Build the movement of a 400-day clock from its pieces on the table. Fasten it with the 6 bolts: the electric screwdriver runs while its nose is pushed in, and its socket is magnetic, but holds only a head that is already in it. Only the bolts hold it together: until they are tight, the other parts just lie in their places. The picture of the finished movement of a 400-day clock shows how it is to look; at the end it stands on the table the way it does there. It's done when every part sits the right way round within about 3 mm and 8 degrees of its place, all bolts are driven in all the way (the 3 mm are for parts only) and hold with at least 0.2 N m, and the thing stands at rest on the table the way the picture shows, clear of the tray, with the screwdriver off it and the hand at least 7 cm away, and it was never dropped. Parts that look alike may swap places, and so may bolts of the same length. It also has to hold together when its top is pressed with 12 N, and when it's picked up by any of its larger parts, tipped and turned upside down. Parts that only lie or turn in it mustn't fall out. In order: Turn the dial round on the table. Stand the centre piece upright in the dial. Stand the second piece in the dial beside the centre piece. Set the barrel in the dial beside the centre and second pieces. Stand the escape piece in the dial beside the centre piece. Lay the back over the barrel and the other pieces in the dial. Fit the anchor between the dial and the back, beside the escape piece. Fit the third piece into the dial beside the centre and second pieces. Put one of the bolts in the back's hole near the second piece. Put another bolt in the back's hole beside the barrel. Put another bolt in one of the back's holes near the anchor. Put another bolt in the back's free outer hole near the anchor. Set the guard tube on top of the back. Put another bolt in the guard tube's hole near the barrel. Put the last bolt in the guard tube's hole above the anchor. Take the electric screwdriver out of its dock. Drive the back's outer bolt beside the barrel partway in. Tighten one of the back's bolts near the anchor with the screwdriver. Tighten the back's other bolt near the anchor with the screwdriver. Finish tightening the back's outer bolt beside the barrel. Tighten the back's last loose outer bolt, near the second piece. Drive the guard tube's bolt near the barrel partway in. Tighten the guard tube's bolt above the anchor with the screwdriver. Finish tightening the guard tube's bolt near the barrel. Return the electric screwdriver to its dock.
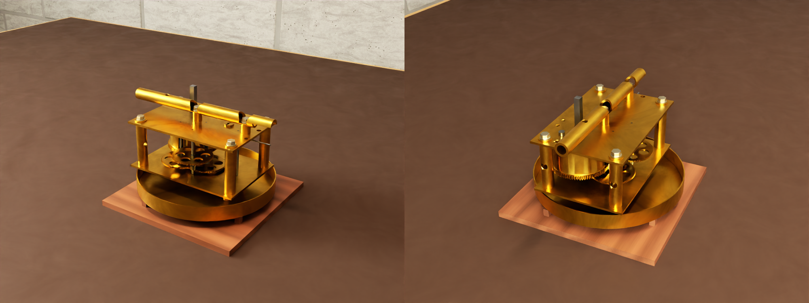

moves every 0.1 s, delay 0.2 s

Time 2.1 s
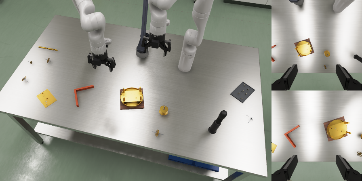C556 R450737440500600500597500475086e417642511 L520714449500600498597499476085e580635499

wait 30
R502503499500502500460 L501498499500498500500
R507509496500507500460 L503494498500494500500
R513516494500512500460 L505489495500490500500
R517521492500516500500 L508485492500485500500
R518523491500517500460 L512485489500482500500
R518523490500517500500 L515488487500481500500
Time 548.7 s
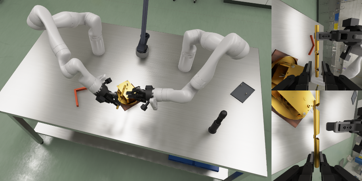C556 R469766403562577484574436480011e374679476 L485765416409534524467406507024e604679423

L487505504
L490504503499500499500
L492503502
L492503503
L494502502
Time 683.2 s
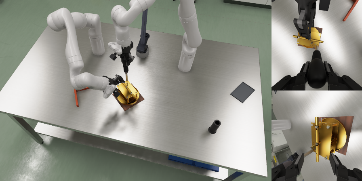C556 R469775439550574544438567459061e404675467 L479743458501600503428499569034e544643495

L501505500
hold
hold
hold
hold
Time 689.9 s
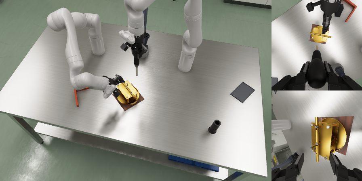C556 R469775439550574544438567459061e404675467 L496715446501600503428499569034e557639495

L476533473499500500500
L474535479
L476532486
L481525491
L488519495
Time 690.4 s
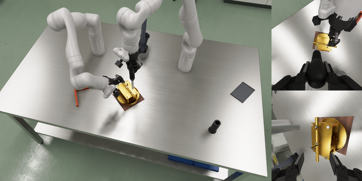C556 R469775439550574544438567459061e404675467 L488728431502600503428499569034e544645485

L494513498
L497506500
L499502501
hold
hold
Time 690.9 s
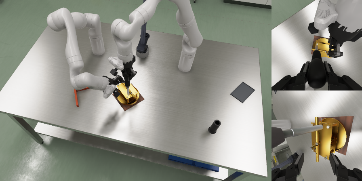C556 R469775439550574544438567459061e404675467 L482737428501600502428499569034e538648482

hold
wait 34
L498500500500500499500
L495501500500500498500
L490502500499500495500
L485503500499500493500
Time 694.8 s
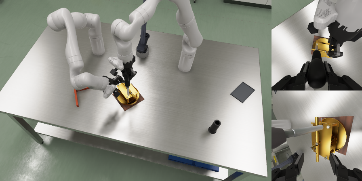C556 R469775439550574544438567459061e404675467 L482738429502600502428500569034e538648482

L483504500499501492500
L485505499499501492500
L487504500499500494500
L490505500499500495500
L493504500
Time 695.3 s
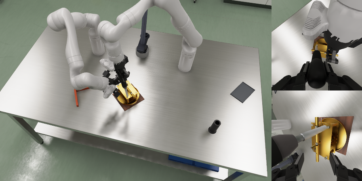C556 R469775439550574544438567459061e404675467 L475740428513599501429509570034e526656479

L496502500500500499500
L500500500
hold
hold
hold
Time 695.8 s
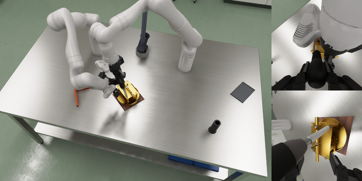C556 R469775439550574544438567459061e404675467 L472742429518598500429513570034e520660477

L500499500
Le505499492
hold
hold
hold
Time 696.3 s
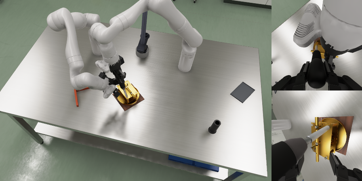C556 R469775439550574544438567459061e404675467 L472742429518598500429513570034e521660476

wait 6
L500498501
hold
hold
hold
hold
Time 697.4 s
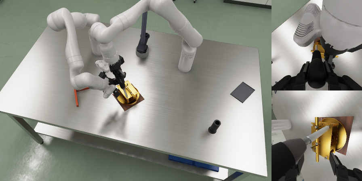C556 R469775439550574544438567459061e404675467 L472741429518598500429513570034e522659476

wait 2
L500500500
L500501499
L500502499
hold
L500501500499491500500
L500501500496477500500e489504514
L500501501495467500500e481507523
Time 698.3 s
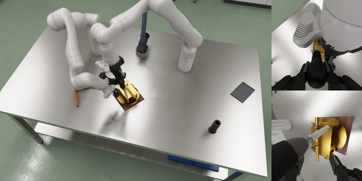C556 R469775439550574544438567459061e404675467 L472742428518598500429513570034e522659475

L500501501494464500500e479509526
L501501500494464500500e480511523
L501501497497484499500
L502501494502512498500e504499487
L502501495505530498500e517493474
